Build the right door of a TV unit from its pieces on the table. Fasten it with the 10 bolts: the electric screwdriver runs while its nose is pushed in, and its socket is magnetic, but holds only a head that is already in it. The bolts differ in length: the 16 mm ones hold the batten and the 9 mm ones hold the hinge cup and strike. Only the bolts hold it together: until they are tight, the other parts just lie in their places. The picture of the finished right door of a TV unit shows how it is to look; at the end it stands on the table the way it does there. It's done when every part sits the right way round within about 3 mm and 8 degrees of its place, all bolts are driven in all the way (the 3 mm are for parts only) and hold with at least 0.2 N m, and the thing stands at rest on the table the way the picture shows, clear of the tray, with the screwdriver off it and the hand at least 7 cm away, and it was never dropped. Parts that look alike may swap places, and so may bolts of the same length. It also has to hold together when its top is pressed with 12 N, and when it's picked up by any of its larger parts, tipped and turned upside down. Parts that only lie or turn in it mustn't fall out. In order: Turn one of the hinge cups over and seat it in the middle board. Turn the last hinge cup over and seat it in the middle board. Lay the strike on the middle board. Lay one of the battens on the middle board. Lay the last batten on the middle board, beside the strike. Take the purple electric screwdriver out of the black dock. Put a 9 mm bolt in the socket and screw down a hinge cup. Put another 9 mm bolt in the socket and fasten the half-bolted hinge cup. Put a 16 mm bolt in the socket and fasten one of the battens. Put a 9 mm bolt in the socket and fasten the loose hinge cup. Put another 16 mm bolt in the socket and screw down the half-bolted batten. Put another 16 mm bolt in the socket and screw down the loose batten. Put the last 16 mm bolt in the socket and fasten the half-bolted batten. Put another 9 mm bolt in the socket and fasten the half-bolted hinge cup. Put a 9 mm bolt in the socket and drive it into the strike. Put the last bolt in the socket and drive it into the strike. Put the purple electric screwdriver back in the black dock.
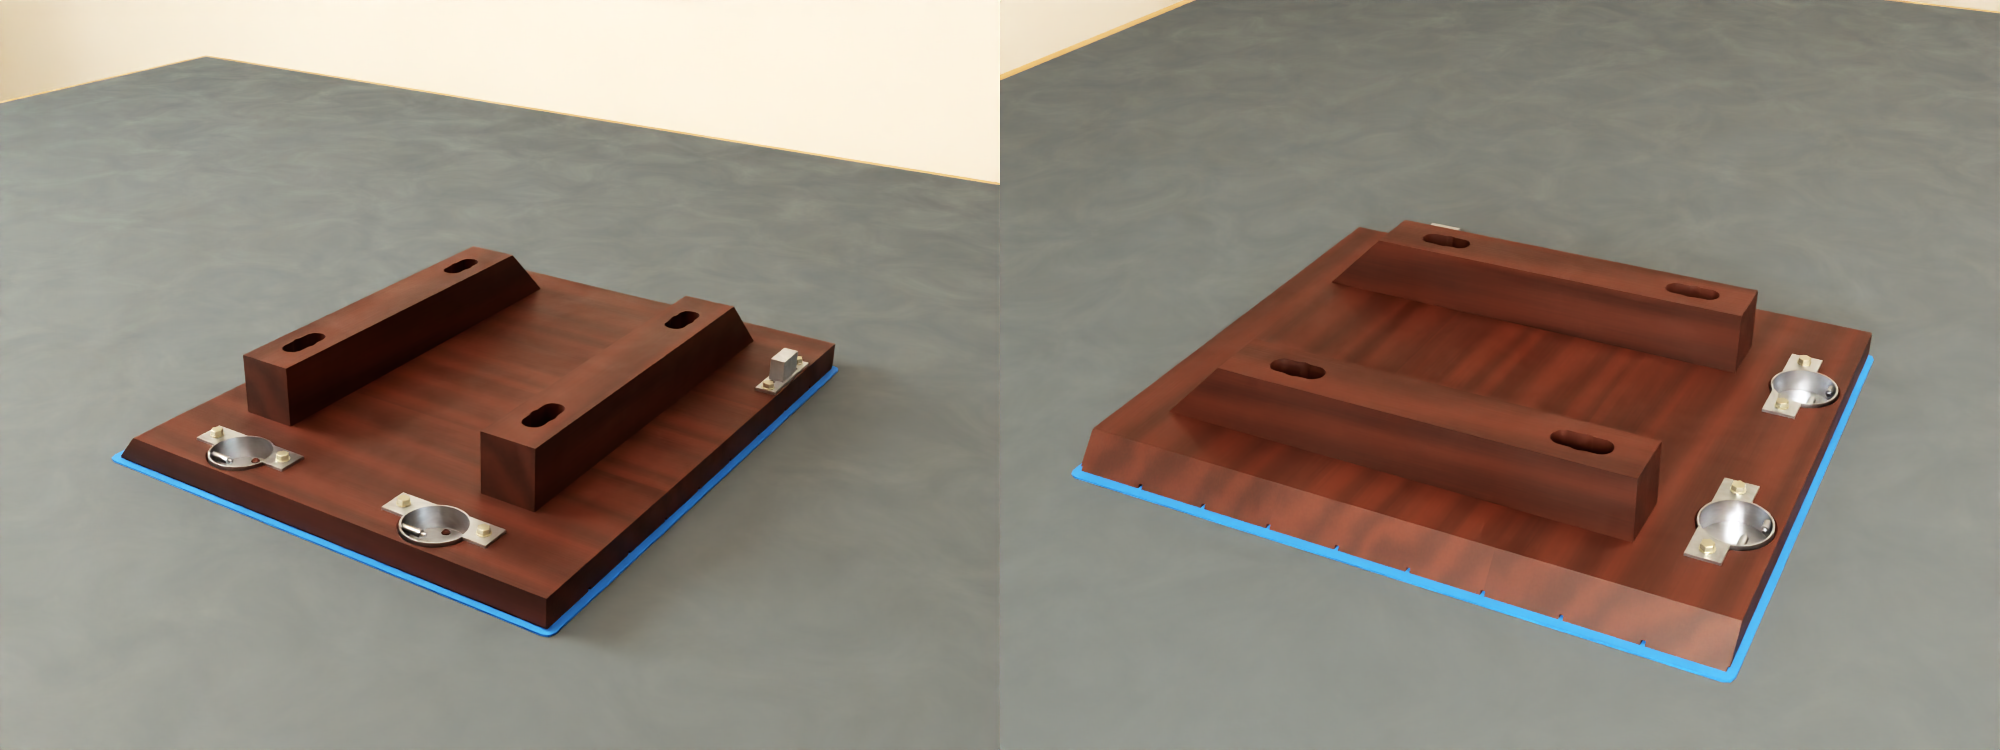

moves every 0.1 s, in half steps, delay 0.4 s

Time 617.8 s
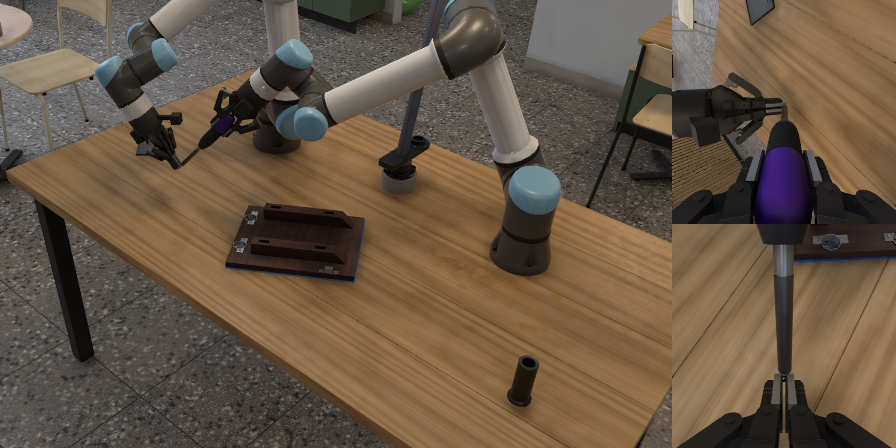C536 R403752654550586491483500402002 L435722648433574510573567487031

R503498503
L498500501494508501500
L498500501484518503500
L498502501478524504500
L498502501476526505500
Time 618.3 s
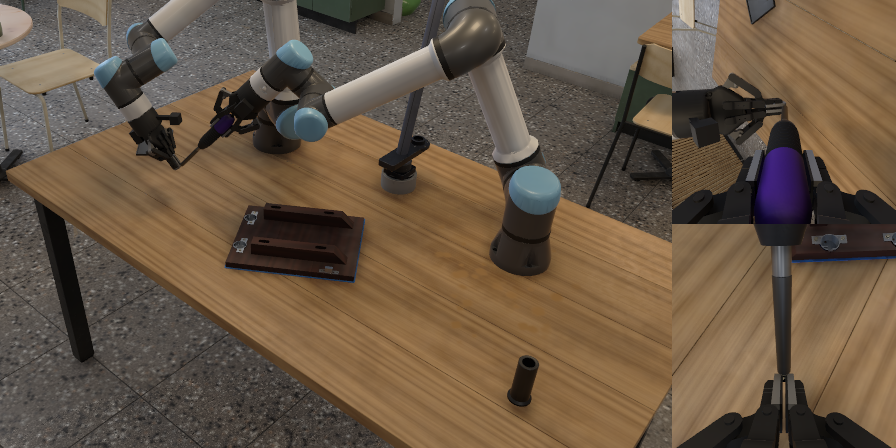C536 R403752653550586491483500402002 L434722648433573510572568487031

L498502501476526505500
L498502501476528505500
L498502501473528504500
L500502500473528504500
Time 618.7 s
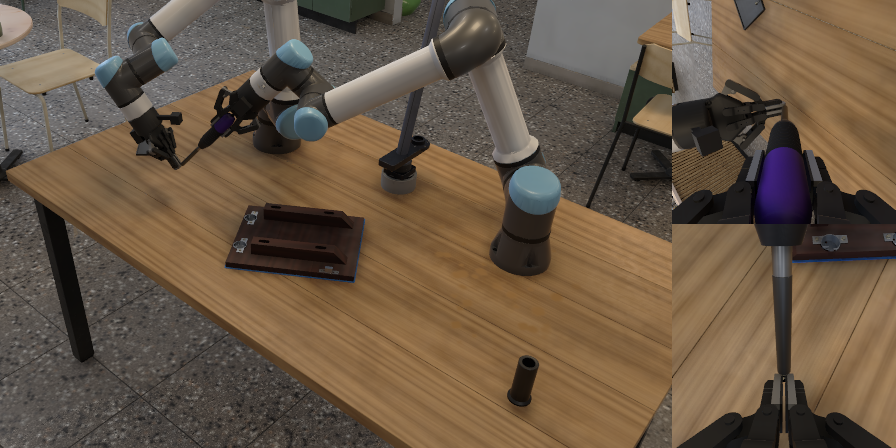C536 R403752654550586491483500402002 L434722648433574510570567476031

L500502500487512501500
R501498502 L500502500508490498500
L498502501519480498500
L497502499516482497500
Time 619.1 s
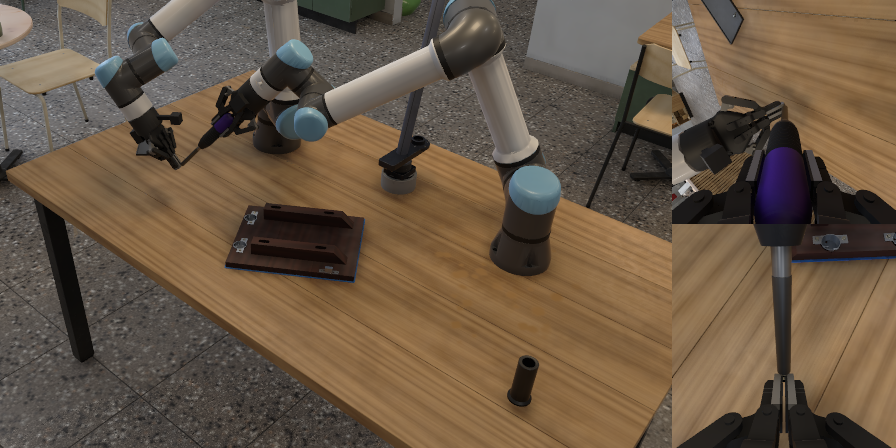C536 R403752654550586491483500402002 L434722649433574510559561447031

L499502498510490498500
hold
L497502499500498500500
hold
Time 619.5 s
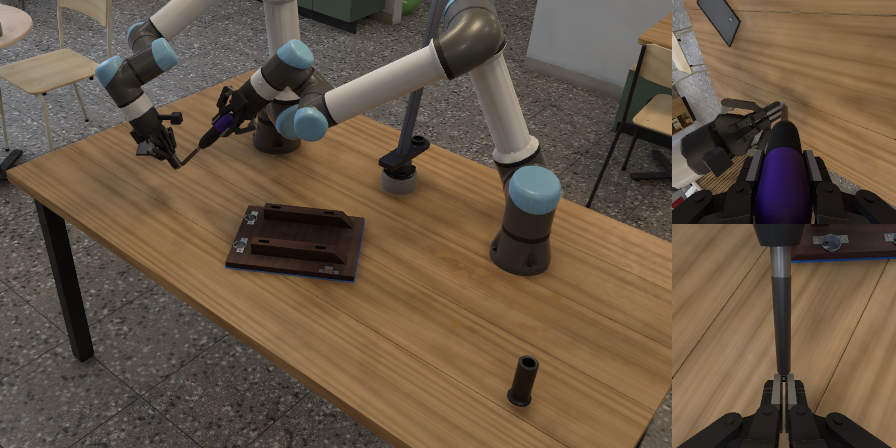C536 R403752654550586491483500402002 L435722649433573510560562449031

hold
hold
hold
hold
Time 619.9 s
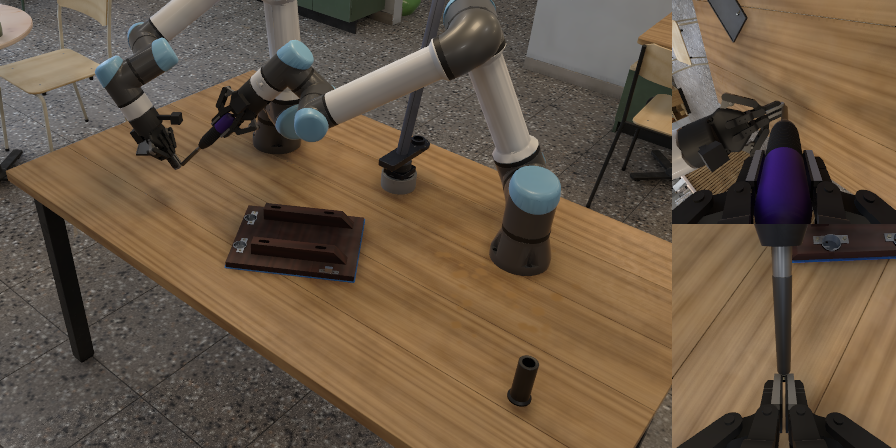C536 R403752654550586491483500402002 L435722649433573510562563454031

L500502500494506501500
L500502500484516503500
L499502498478524504500
L499502498475526503500
L499502498475526503500
L497502499473526504500
L497502499473528504500
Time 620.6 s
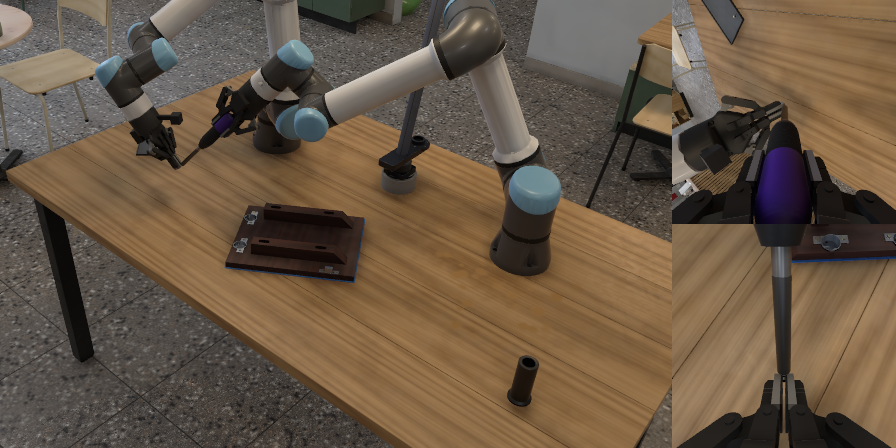C536 R403752654550586491483500402002 L435722649433573510560562450031

L498500501473526504500
hold
L500500500504492500500
L499500498516480497500
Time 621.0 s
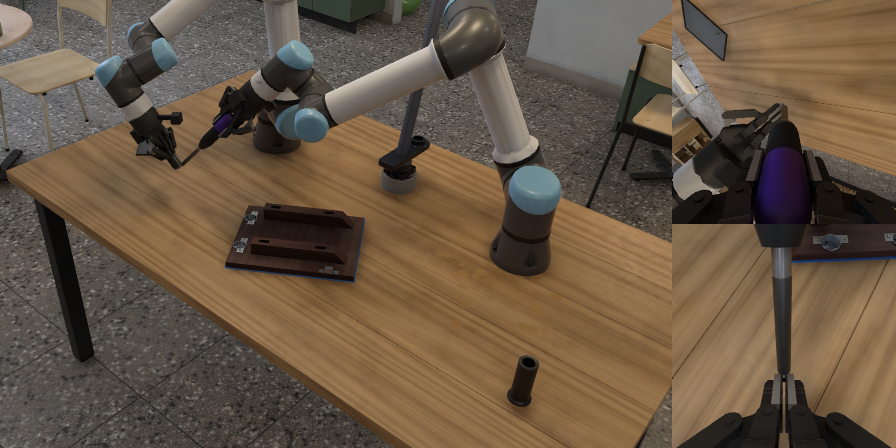C536 R403752654550586491483500402002 L435722649433573511545552427031

L499500498516482497500
L499500498510488498500
hold
L500498500500496500500
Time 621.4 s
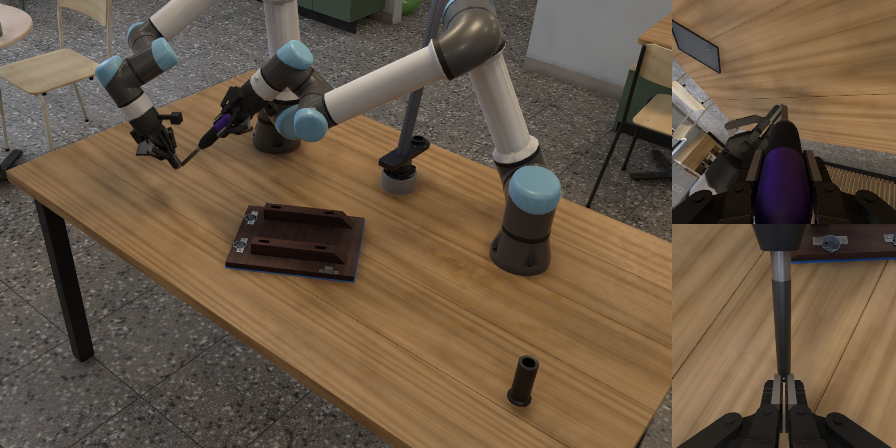C536 R403752654550586491483500402002 L435722649433573510535544417031

hold
hold
hold
hold
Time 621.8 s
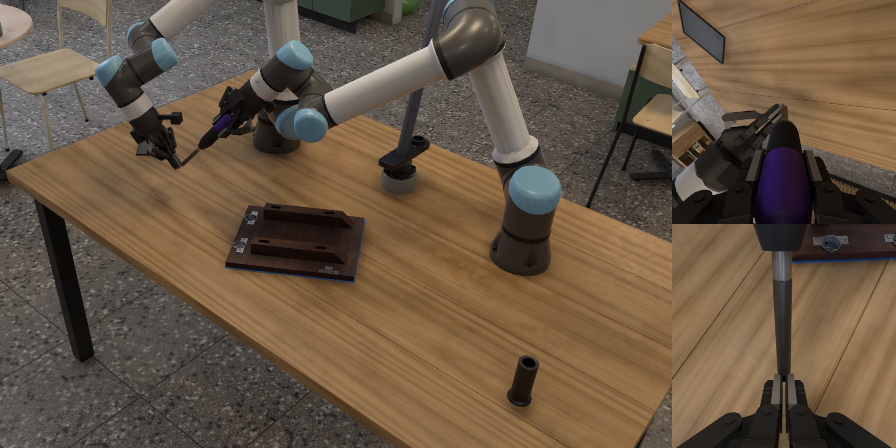C536 R403752654550586491483500402002 L434722649433573511545551427031

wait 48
R500502500500500500514
R500502500500500500507
R500500500
hold
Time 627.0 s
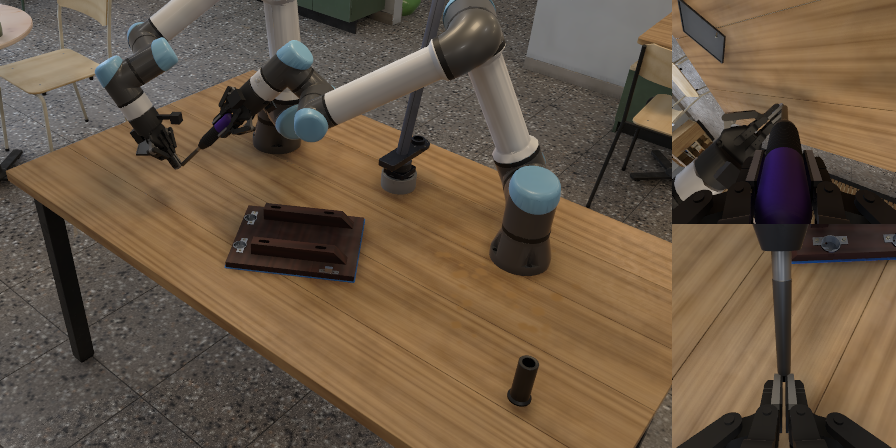C536 R403752654550586491483500402002 L435722649433573510545552427031

hold
hold
R500502500
R496506500
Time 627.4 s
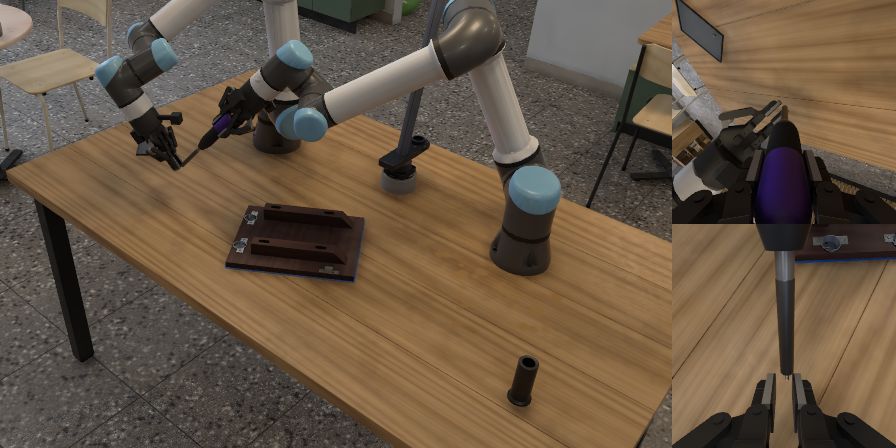C536 R403752654550586491483500402013 L434722648433574509546551427031

R490506502
R484502508502504499500 L502494499
R477500513504512500500 L509490496
R477498522507526501500 L519484489501498497500
R479498532511540499500 L531484477501494493500
R482504541515554500500 L545484459502490490500
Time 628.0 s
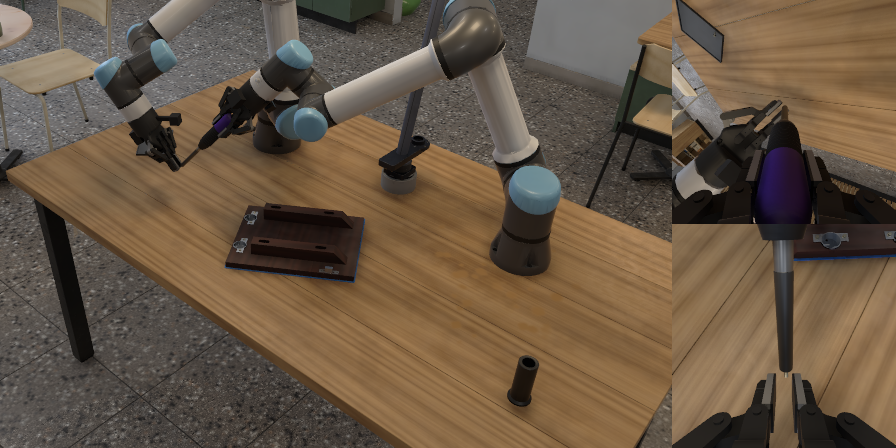C536 R402753654550586491483500402013 L434722649433574510546551427031

R484510547518560501500 L557488441504486485500
R487512548519562502500 L565490426504482480500
R489514547519562502500 L569494420504480476500
R486516546519564502500 L571496415504478476500
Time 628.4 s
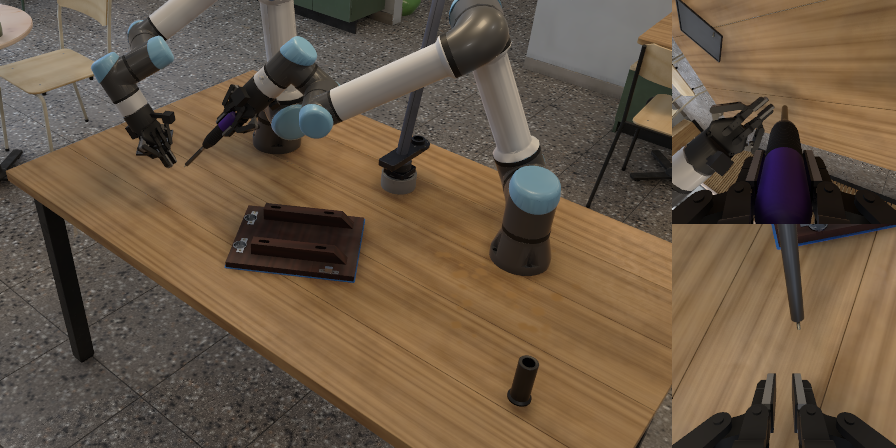C536 R397753659548586486464505407013 L438719646434575509548550428031

R486516546518564501500 L572498417504480476500
R487516548518564501500 L574496417504478476500
R488516550519562502500 L572494421504478476500
R488516550521562502500 L570494422504480476500
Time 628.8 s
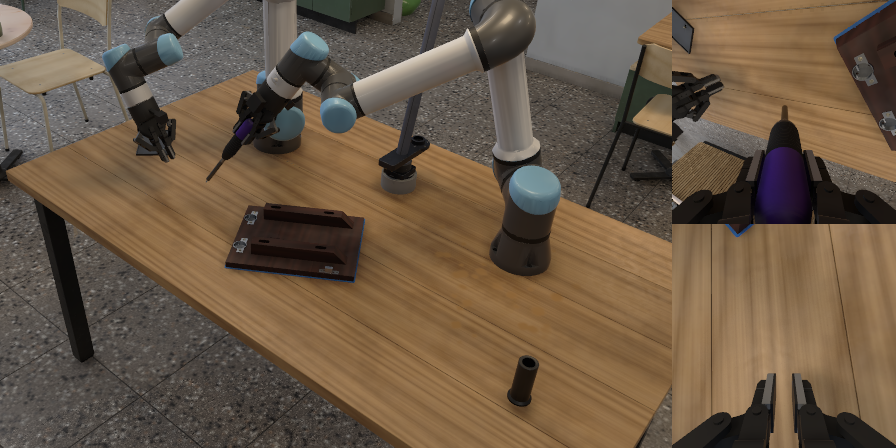C536 R394755669540589477426516435013 L452718631444583504563545437031

R488514550521564502500 L569494420504480474500
R487514548521564502500 L570494417504478474500
R486512546521562502500 L569496420504478476500
R487514548521562502500 L567496421504478476500
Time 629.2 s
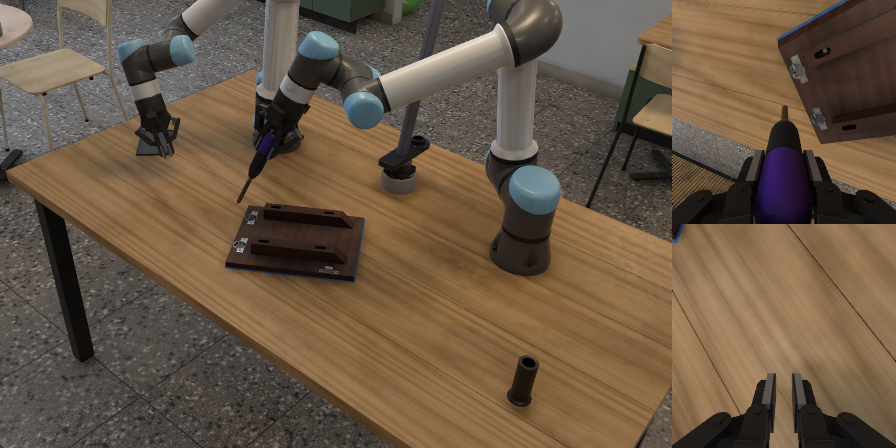C536 R391759679527592472405522479013 L467717613459591500579535449031

R488514550519564502500 L565496422503480477500
R488512550519564502500 L565498415503480477500
R488510550521564502500 L562502419503482479500
R486512551520564500500 L552514436502484481500
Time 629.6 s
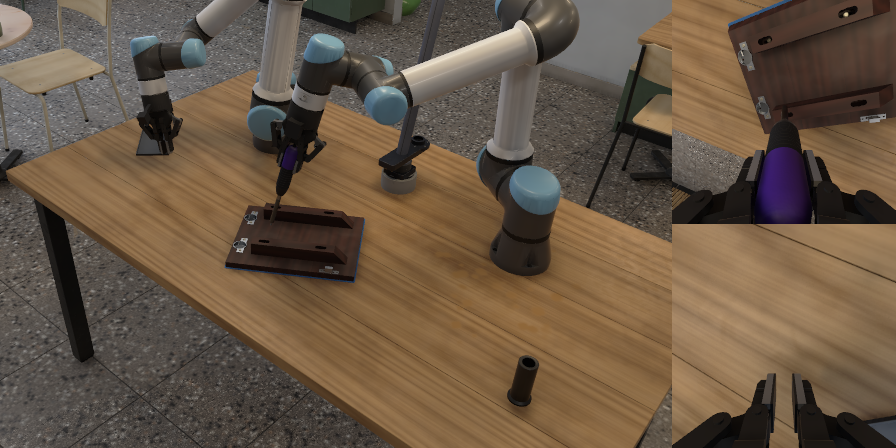C536 R389762690514596476407521529013 L482716595476597498591522464031

R486514551520564500503 L537524457502488486500
R489514547518558501500 L518532481
R492512539518550501500 L504532494498498496500
R492510530513538500496 L500528500
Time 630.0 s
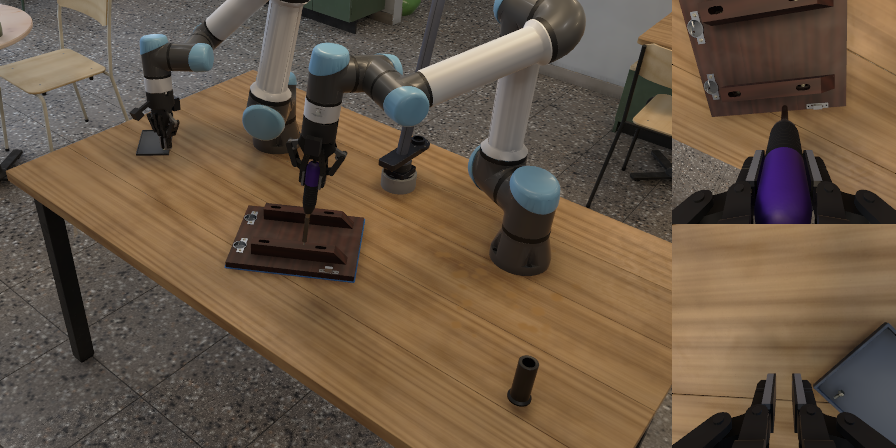C536 R386765701504599485431514571013 L496717578492600499597508478031

R495508518509524500500 L500518500
R497504508
hold
hold
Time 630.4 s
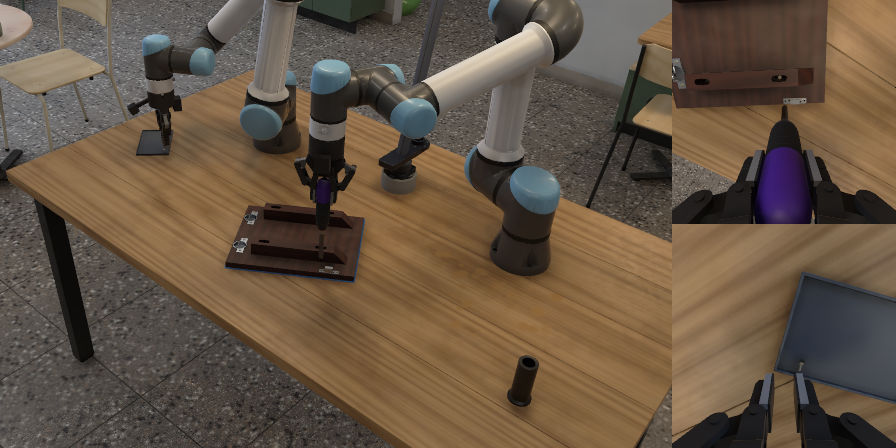C536 R383767711500600496469504595016 L501723573498600499599502483031

hold
hold
hold
hold
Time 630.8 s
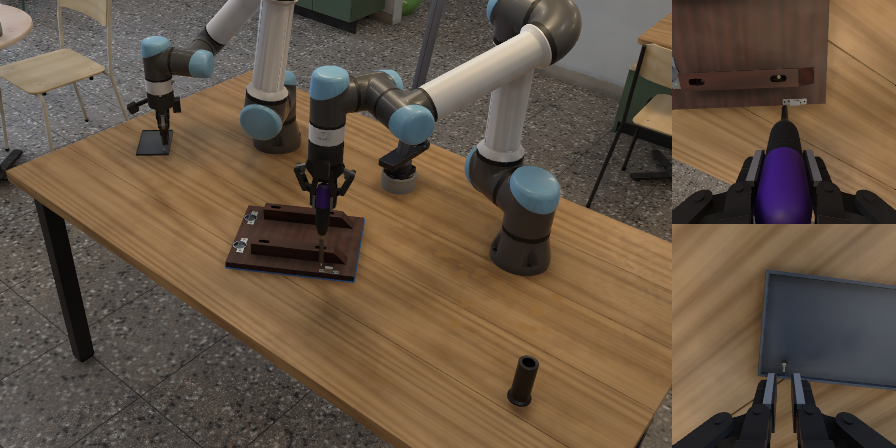C536 R383769713500600500479500598012 L501725573498600499599501483031

hold
hold
hold
hold
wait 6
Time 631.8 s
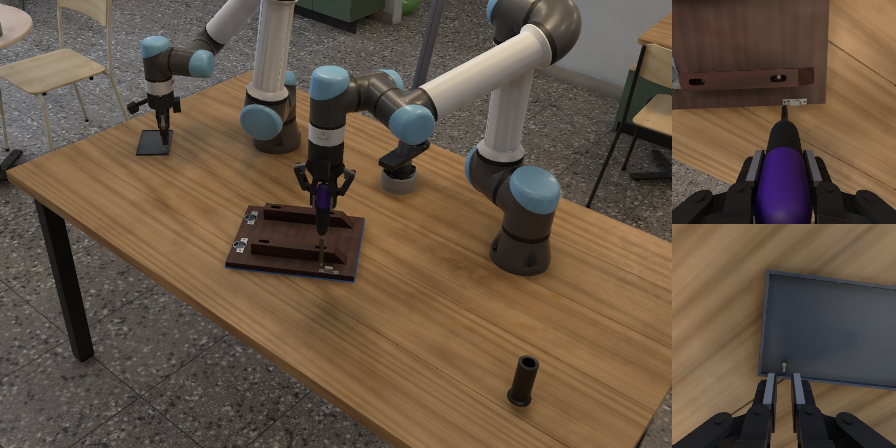C536 R383769713500600500479500598012 L501725573498600499599501483031

hold
hold
hold
hold
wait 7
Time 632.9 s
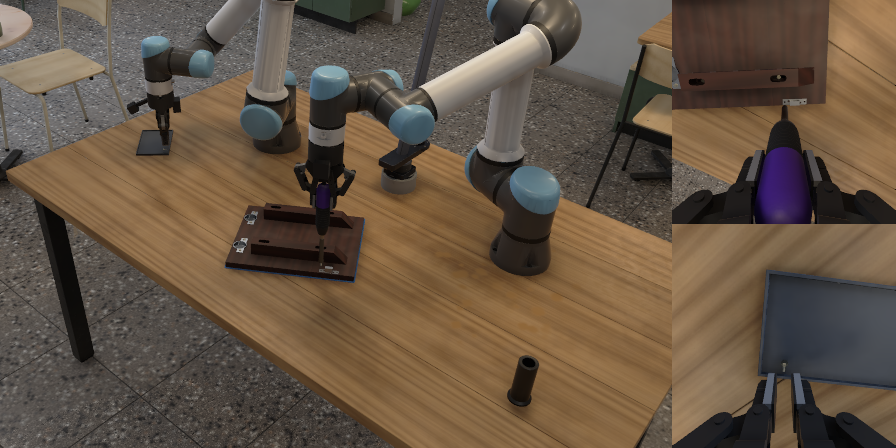C536 R383769713500600500479500598012 L501725573498600499599501483031

hold
L501500502
L502506504
L500510504
L499510503
L499508503
L501508502
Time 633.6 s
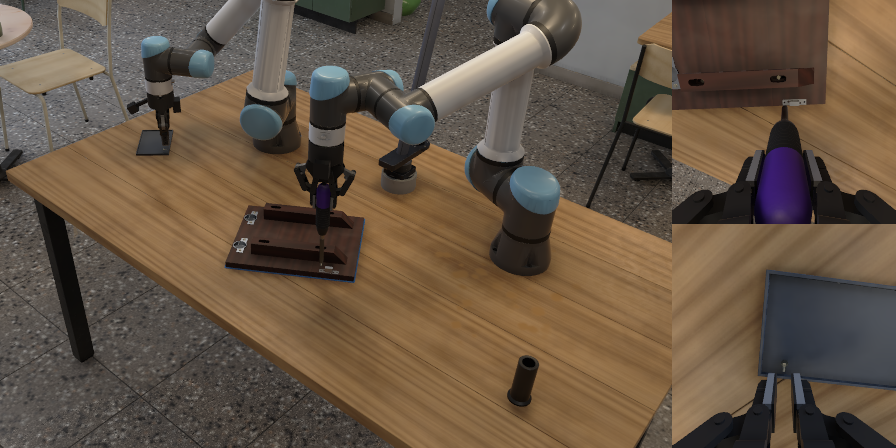C536 R383769713500600500479500598012 L501725573498600499599501483031

L500508500
L500506500
L500504500
L500502500
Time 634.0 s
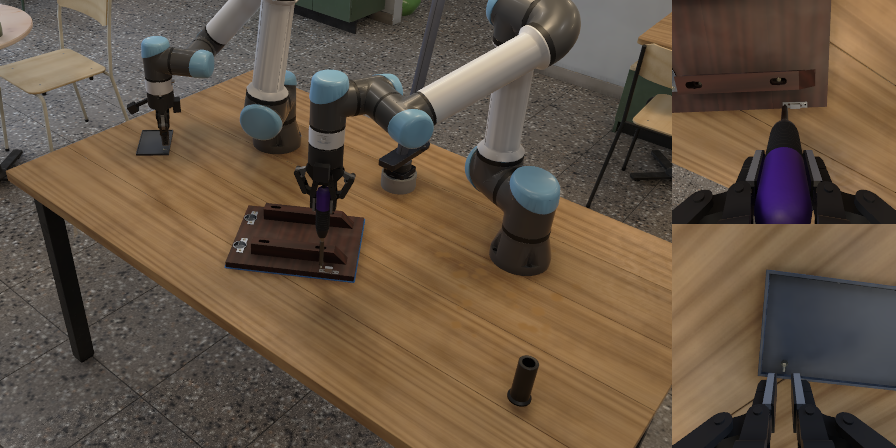C536 R383769713500600500479500598012 L501728574498600499599501483031

L500502500
L500504500
L500504500
L500504500
